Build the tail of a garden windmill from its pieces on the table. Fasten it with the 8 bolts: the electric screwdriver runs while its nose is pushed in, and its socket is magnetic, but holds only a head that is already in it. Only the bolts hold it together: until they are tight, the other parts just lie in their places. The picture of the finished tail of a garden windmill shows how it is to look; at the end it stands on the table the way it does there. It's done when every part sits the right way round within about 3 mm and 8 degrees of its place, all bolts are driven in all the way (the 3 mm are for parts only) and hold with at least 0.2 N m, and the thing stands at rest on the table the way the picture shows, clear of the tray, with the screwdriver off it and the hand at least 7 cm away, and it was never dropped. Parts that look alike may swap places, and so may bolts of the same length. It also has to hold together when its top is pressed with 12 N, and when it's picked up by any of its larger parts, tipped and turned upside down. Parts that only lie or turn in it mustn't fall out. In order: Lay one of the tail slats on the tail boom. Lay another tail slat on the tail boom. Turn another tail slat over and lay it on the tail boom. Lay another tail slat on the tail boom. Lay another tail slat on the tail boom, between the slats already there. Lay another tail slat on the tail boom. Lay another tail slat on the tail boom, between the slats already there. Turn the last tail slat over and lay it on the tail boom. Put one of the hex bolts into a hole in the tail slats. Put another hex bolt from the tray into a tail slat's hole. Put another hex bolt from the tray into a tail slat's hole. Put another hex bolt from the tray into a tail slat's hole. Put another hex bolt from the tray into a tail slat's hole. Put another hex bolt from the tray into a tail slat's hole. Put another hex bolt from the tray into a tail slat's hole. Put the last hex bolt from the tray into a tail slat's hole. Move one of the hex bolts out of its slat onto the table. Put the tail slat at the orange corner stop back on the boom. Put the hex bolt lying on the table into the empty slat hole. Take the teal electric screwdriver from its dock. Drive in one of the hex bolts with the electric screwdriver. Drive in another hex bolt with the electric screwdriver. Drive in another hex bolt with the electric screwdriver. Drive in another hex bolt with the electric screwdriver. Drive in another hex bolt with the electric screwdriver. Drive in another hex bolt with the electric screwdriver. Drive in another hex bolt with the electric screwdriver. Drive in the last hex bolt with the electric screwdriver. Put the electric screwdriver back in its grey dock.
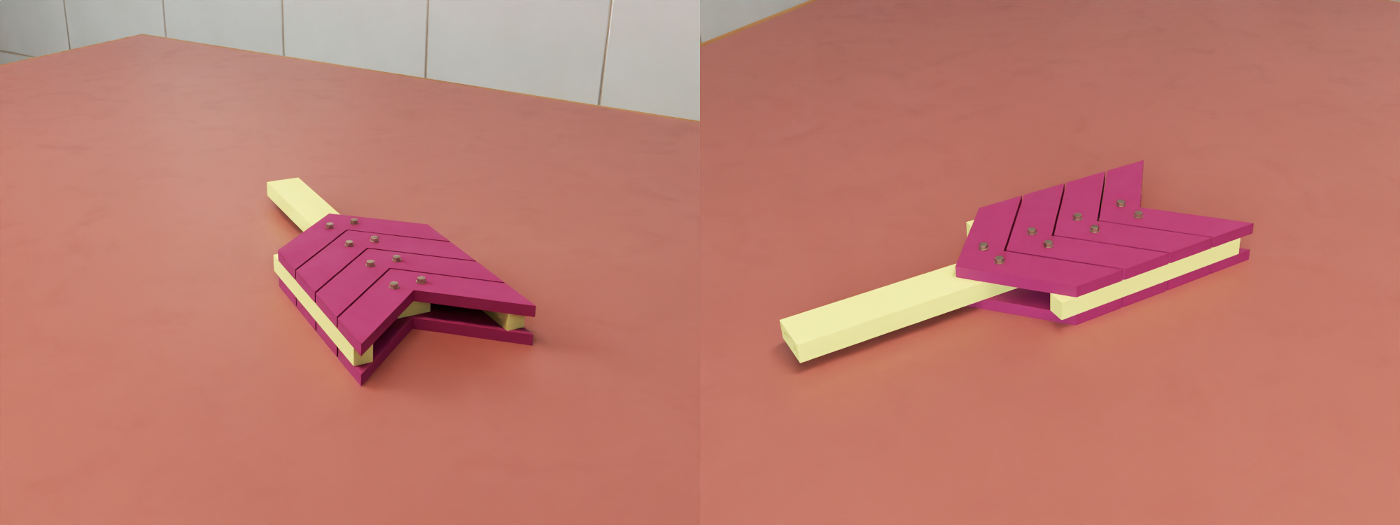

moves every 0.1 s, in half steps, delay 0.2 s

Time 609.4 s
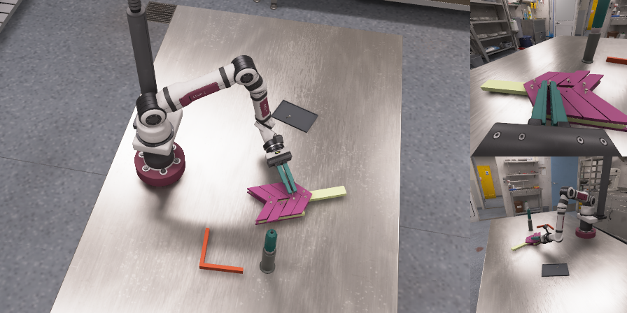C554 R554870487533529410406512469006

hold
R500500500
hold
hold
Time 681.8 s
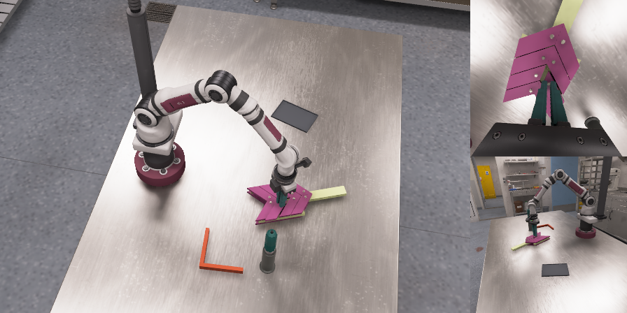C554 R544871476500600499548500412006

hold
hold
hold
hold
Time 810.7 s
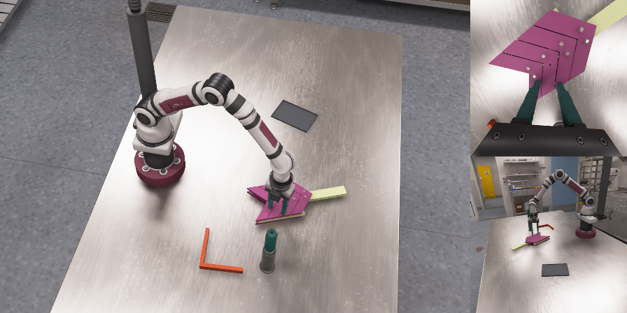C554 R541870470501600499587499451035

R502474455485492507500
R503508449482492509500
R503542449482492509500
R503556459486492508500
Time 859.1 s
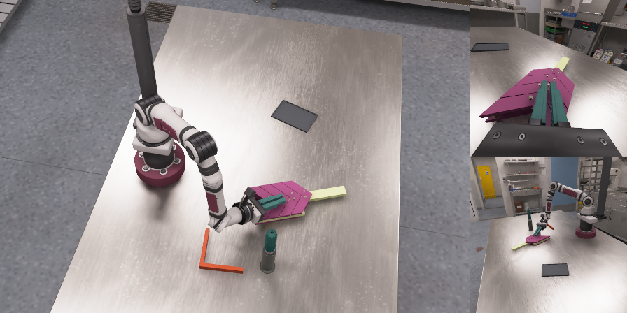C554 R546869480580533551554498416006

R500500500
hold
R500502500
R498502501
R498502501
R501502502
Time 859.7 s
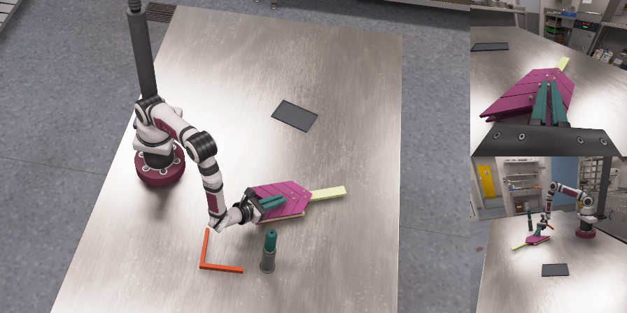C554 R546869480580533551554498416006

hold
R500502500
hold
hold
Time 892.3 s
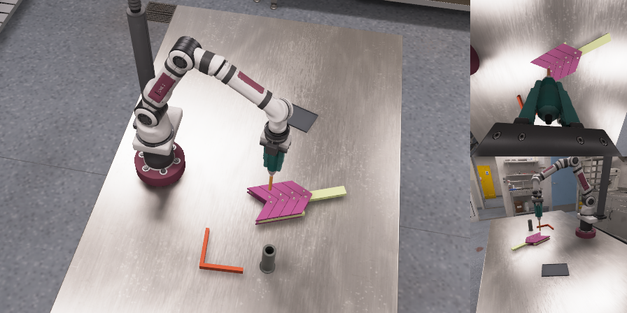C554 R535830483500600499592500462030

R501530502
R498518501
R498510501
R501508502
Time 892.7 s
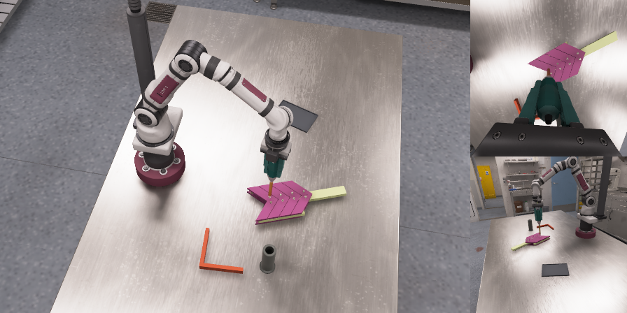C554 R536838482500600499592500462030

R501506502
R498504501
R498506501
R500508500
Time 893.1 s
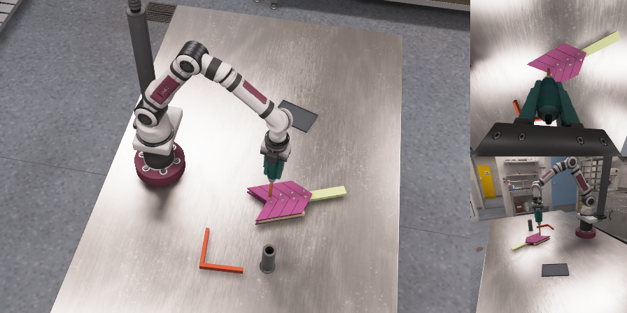C554 R536840483500600499592500462030

R500508500
R500510500
hold
R500508500
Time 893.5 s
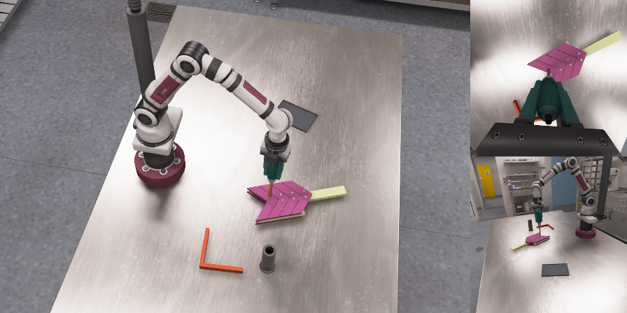C554 R536840483500600499592500462030

hold
R500506500
hold
hold
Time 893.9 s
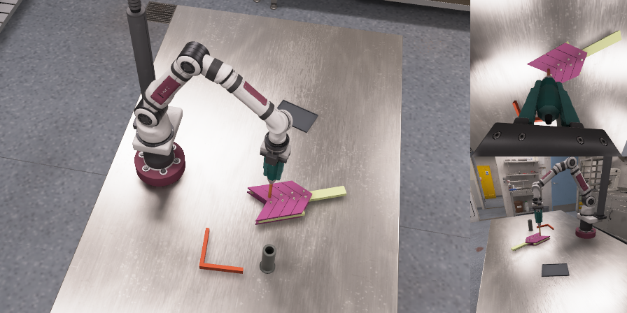C554 R536841483500600499592500462030

hold
hold
hold
hold
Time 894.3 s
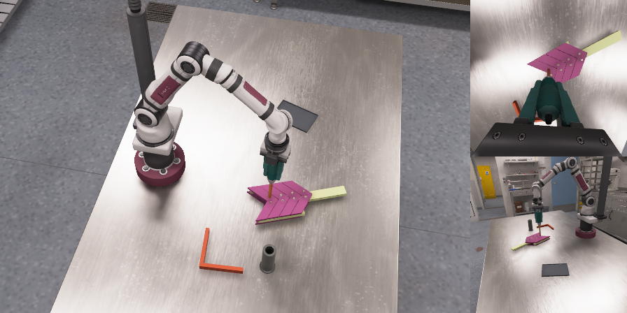C554 R536841483500600499592500462030

hold
R500506500
hold
hold
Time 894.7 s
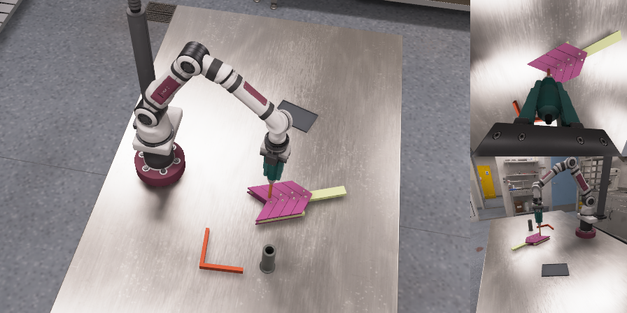C554 R536841483500600499592500462030

hold
hold
R500506500
hold
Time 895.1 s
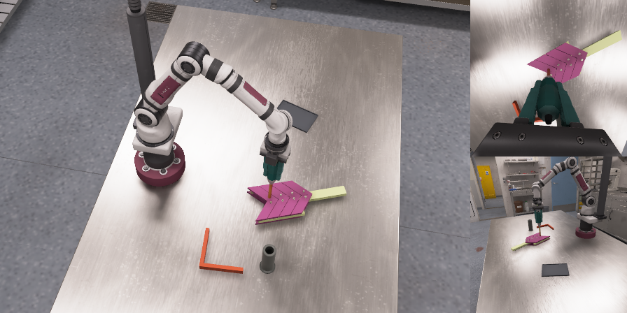C554 R536841483500600499592500462030

R499506498
hold
R500506500
hold
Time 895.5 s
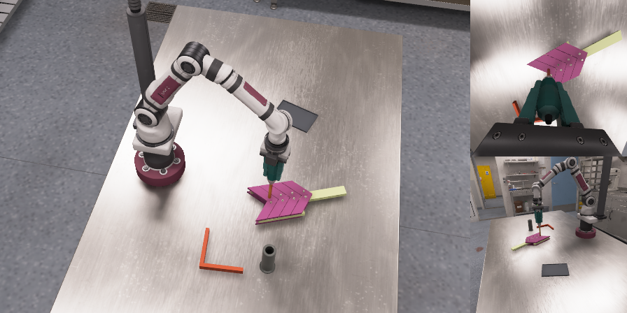C554 R536842483500600499592500462030

hold
R500506500
hold
R498506501
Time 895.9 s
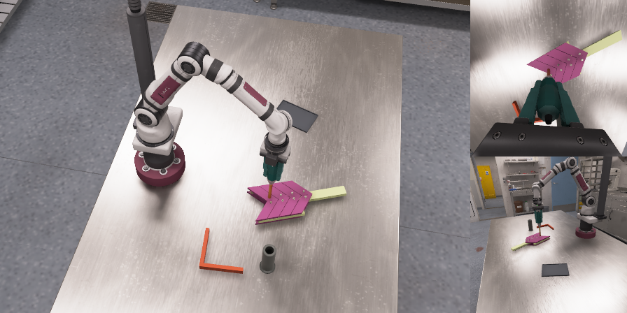C554 R536842483500600499592500462030

R500506503
hold
hold
hold
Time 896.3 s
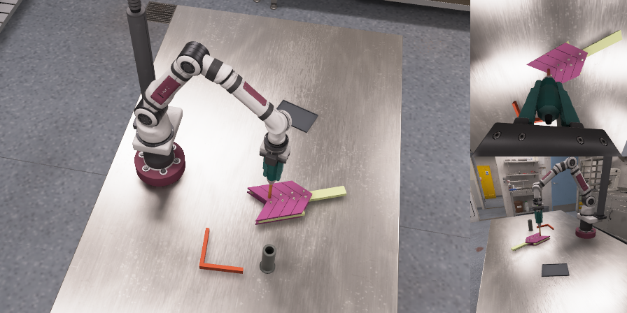C554 R536842483500600499592500461030

hold
hold
hold
R500506500
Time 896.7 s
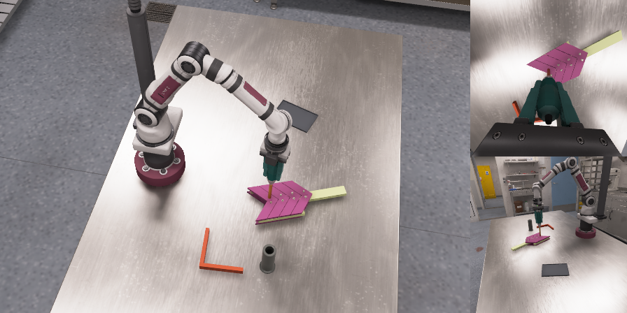C554 R536842483500600499592500462030

hold
hold
hold
R500506500
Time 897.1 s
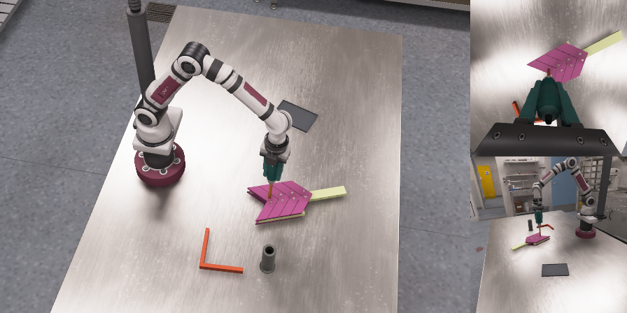C554 R536842483500600499592500462030

hold
hold
R500504500
hold
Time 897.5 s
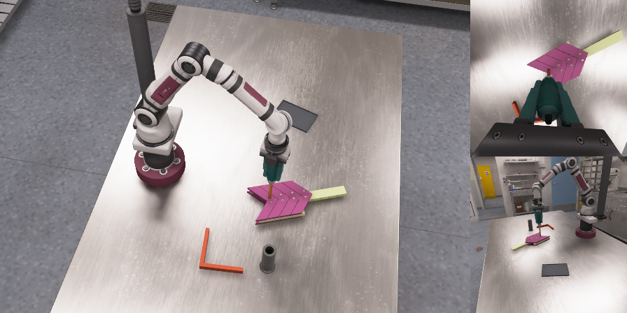C554 R536842483500600499592500462030

hold
hold
hold
hold
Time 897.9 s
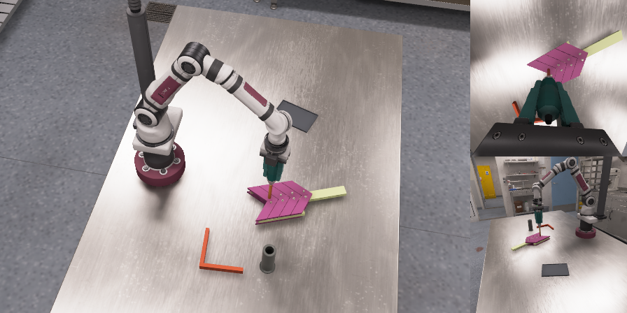C554 R536842483500600499592500462030

hold
hold
hold
hold
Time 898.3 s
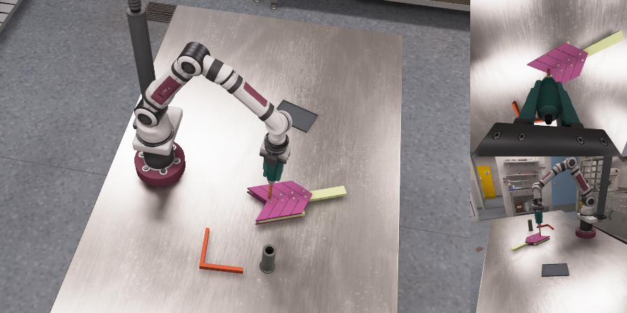C554 R536842483500600499592500462030

hold
hold
hold
hold
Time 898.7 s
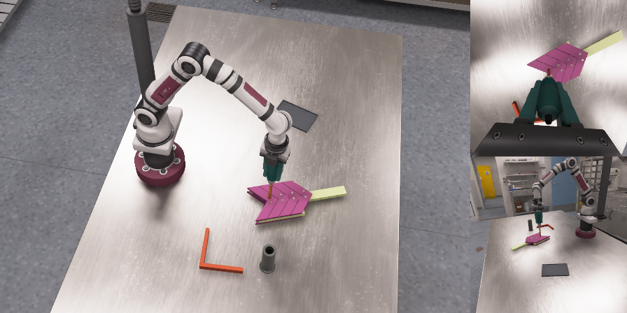C554 R536842483500600499592500462030

hold
hold
hold
hold
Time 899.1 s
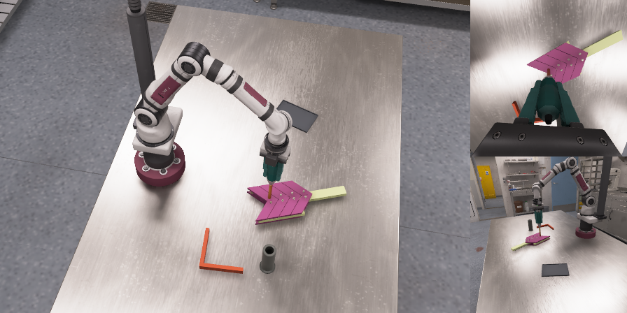C554 R536842483500600499592500461030

hold
hold
hold
hold
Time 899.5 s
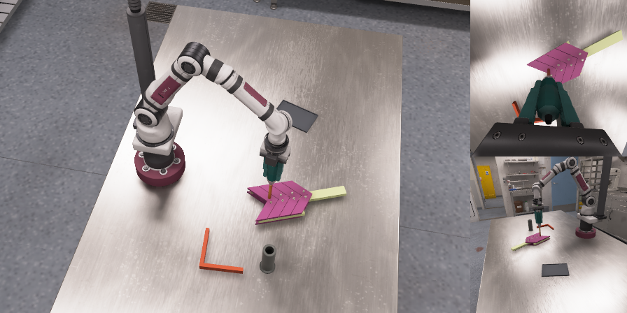C554 R536842483500600499592500461030

hold
hold
hold
hold
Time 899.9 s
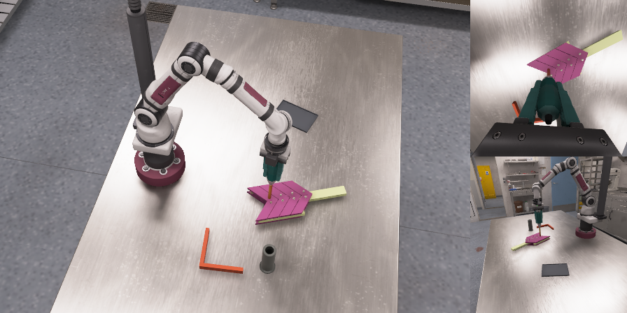C554 R536842483500600499592500462030

hold
hold
hold
hold
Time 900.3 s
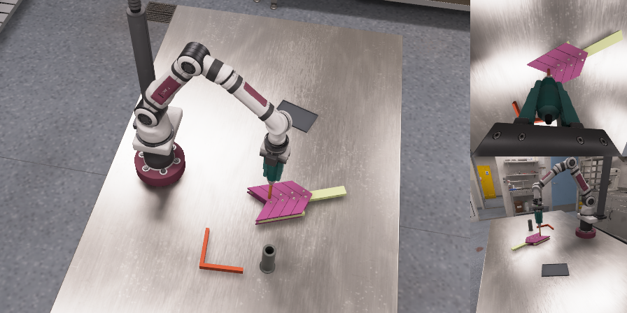C554 R536842483500600499592500462030

hold
hold
hold
hold
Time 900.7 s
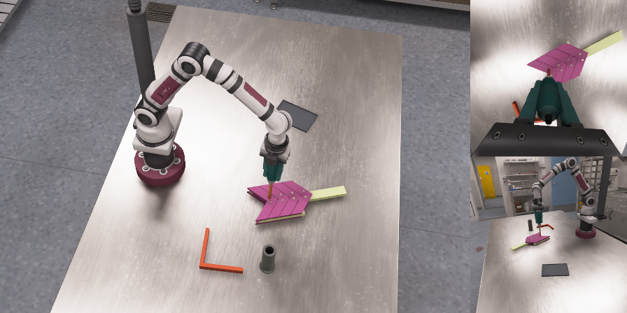C554 R536842483500600499592500461030

hold
hold
hold
hold
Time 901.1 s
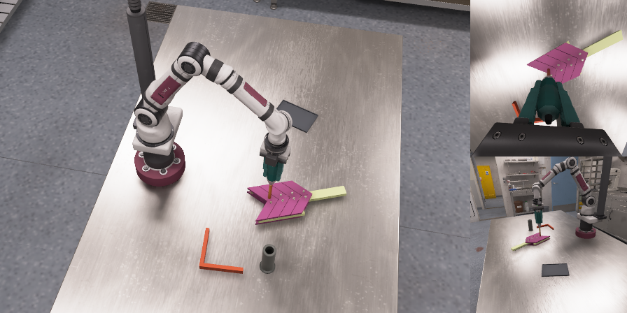C554 R536842483500600499592500462030

hold
hold
hold
hold
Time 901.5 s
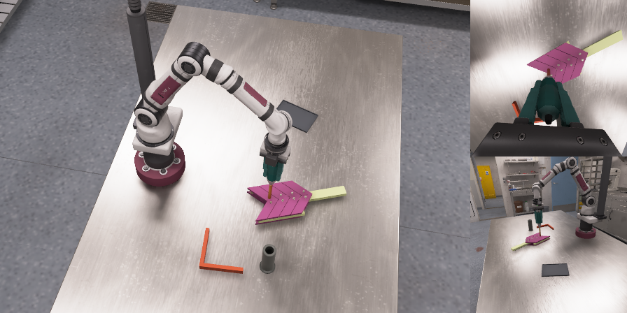C554 R536842483500600499592500461030

hold
R501502502
R502500503498500501500
R505500506495500504500
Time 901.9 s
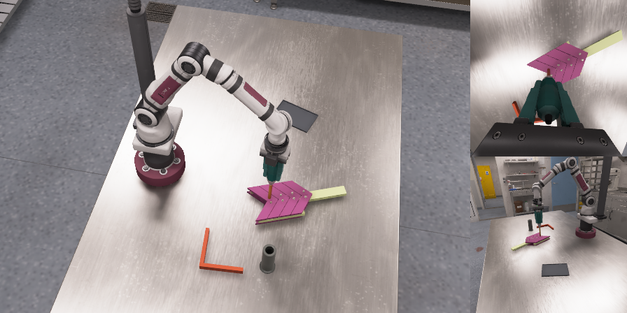C554 R536842483500600499592500461030

R509500508495500507500
R512500511492500509500
R513502513490500510500
R516502513489500512500
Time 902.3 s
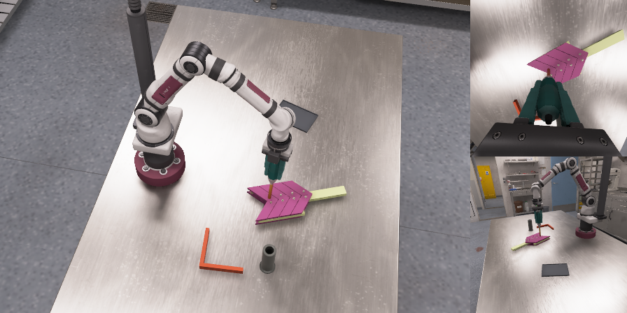C554 R537842484496600495592502462030

R515502516489500512500
R517502517489500512500
R518502516489500512500
R517502515490500510500
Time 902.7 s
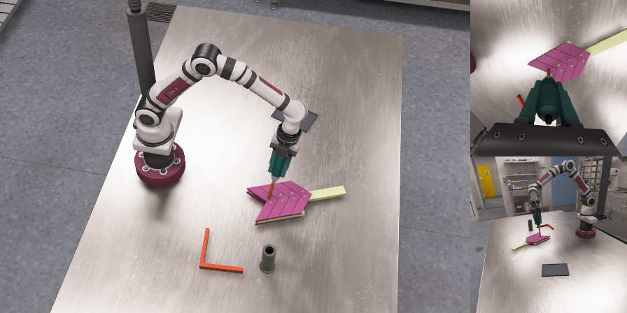C554 R540842487485598485592508461030

R516502513493500508500
R512498508495498504500
R508494504496498501500
R503486498500500497500
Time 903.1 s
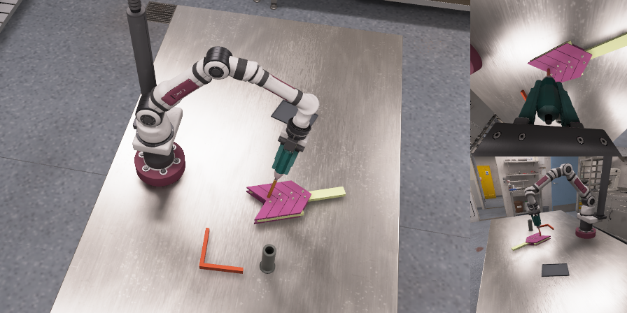C554 R543843490474594477590515459030

R498480494505500493500
R497480493507500489500
R497482490510498487500
R500488487514500486500
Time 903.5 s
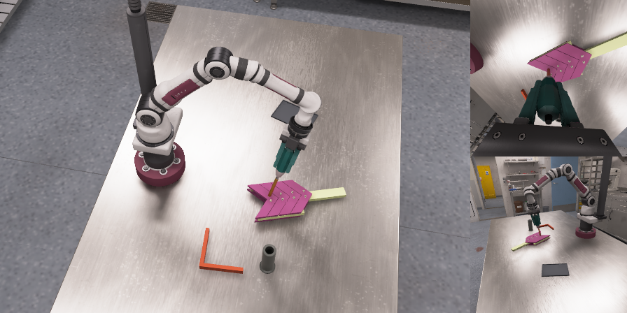C554 R543841490475594478590514459030

R504492489513500484500
R504494489513500484500
R506494488513500484500
R505498491514500486500
